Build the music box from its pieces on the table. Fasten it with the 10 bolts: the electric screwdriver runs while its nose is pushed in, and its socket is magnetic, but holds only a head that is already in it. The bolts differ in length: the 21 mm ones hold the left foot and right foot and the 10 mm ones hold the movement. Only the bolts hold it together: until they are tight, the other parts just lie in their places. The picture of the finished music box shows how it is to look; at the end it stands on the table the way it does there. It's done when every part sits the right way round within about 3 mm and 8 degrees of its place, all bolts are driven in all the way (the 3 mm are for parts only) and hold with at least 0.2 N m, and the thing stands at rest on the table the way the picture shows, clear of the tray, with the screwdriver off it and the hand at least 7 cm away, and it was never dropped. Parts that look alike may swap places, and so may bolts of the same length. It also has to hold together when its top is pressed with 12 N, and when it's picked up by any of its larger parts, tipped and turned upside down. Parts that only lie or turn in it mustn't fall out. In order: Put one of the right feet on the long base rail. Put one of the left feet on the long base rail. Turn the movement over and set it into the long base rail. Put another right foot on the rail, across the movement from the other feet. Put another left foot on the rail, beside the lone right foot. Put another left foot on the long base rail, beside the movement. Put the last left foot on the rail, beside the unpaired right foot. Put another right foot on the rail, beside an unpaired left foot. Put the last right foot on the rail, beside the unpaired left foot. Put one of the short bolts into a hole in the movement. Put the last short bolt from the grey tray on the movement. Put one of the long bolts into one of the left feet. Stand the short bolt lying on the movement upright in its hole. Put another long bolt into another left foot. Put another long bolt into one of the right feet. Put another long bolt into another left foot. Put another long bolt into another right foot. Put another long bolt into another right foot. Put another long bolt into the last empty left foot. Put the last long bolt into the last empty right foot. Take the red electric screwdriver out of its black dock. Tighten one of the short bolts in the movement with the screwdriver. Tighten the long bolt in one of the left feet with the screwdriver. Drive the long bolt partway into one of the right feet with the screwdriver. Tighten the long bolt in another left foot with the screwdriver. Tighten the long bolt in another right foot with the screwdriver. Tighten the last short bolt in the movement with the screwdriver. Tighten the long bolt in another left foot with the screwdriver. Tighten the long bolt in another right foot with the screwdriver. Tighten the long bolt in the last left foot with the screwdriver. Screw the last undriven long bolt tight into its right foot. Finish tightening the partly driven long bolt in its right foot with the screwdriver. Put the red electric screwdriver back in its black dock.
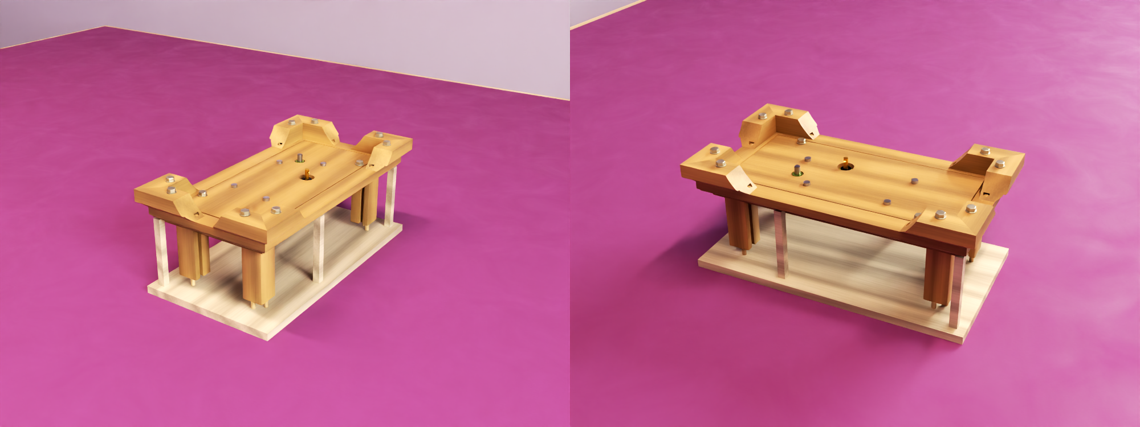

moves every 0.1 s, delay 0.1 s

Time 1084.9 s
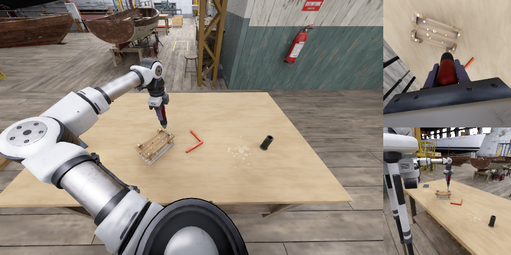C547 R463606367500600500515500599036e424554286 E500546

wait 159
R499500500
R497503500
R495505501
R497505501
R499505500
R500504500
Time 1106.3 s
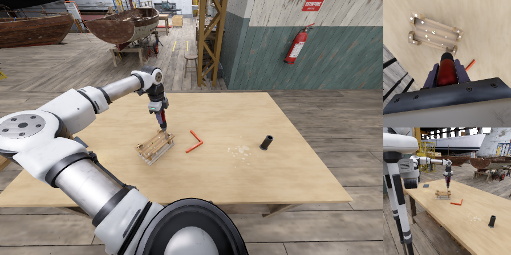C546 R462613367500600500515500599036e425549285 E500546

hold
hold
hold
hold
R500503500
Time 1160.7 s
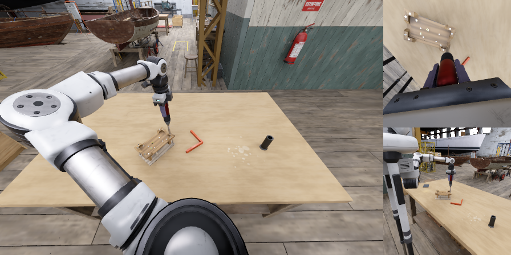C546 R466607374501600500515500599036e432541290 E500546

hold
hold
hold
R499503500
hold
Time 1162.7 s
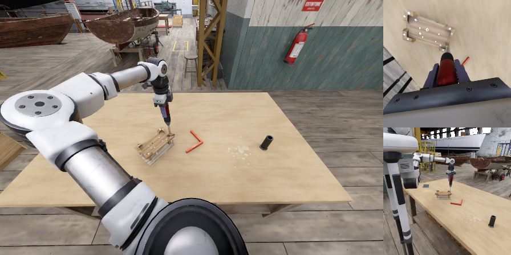C546 R467608374501600500515500599036e432542291 E500546

hold
hold
R499503500
hold
hold
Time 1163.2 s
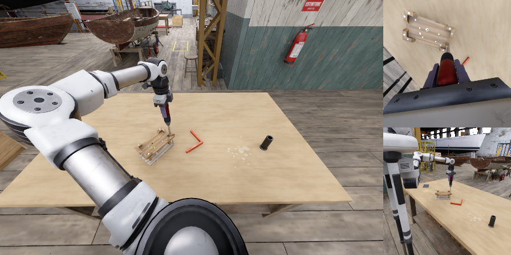C546 R467608374501600500515500599036e433540290 E500546

hold
R500503500
hold
hold
R499503500
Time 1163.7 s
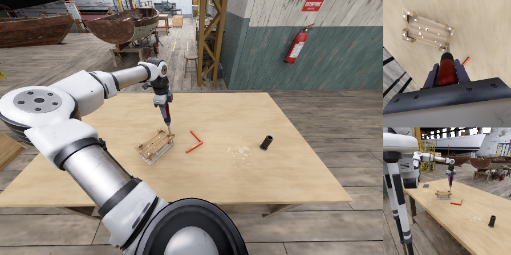C546 R467608374501600500515500599036e433540290 E500546

hold
hold
hold
hold
hold
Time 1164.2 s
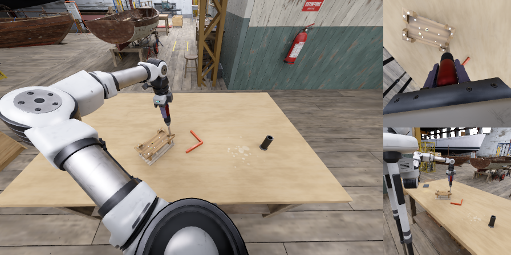C546 R466609374501600500515500599036e433540290 E500546

Re503496499
hold
hold
hold
hold
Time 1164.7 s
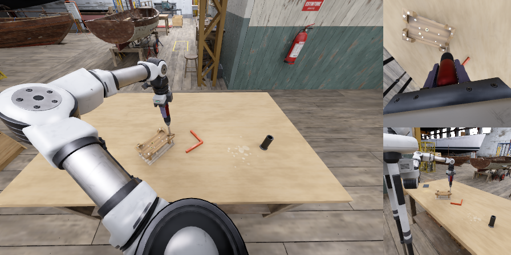C546 R466608374501600500515500599036e434538290 E500546

hold
hold
hold
hold
hold
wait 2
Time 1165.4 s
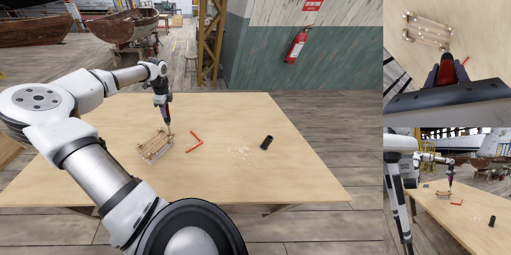C546 R466608374501600500515500599036e434538290 E500546

hold
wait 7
R500501500
R500499500
R498498498501500499500
R495499495504500497500
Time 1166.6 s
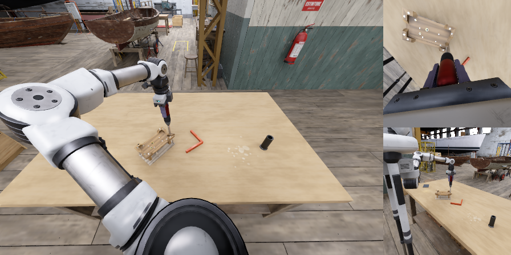C547 R466608374501600500515500599036e434538290 E500546

R493499492506500495500
R492500490507500495500
R492500490507500495500
R491501490507500494500
R491501490507500494500
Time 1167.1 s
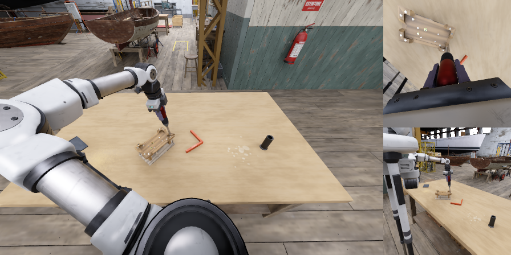C547 R463608369511599511515487598036e427539279 E500546

R492501490507500494500
R492502491507500495500
R492502491507500495500
R491503491508500494500
R491503490508500494500
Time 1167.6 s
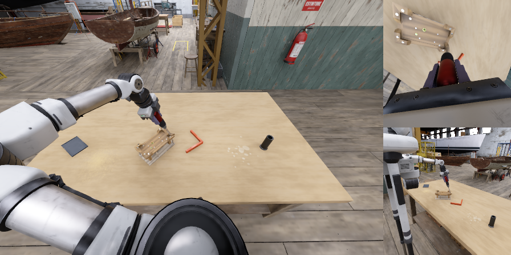C547 R458610364521595524513473595036e419544265 E500546

R493501492507499495500
R495497494505499497500
R497495496502500498500
hold
hold
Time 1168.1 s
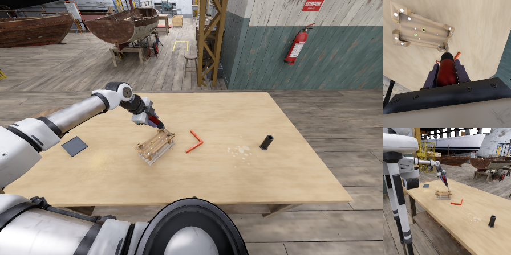C547 R455610360528590533510463593036e415549255 E500546

hold
R500499500501500500500
hold
hold
R500498499e504488500
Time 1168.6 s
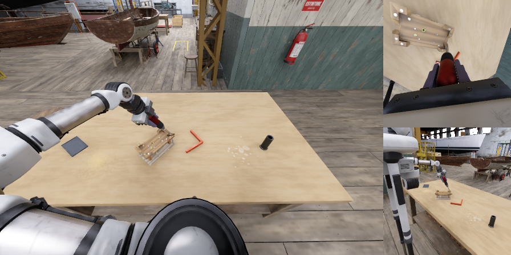C547 R455610361528590533510463592036e415549254 E500546

hold
hold
hold
hold
R500496501500500500500
R500489504497500502500e501500509
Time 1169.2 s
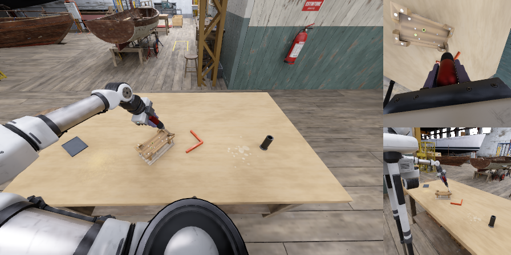C547 R455610360528590533510463592036e416547254 E500546

R499483509494500505500e503502520
R499481516491500507500e506503534
R500482523489500508500e510505546
R499486528489500509500e516502553
R499490531489500510500
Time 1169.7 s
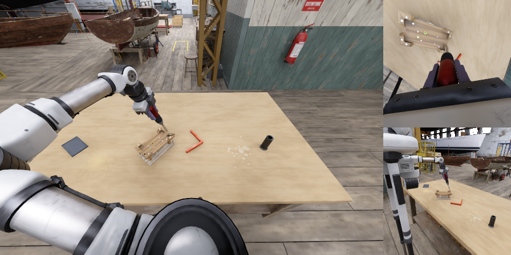C547 R455602368518597519513479597036e420548274 E500546

R500493531489500510500e528497554
R501496529489500509500e527506551
R501503523492500507500
R501506515495500505500
R500503507
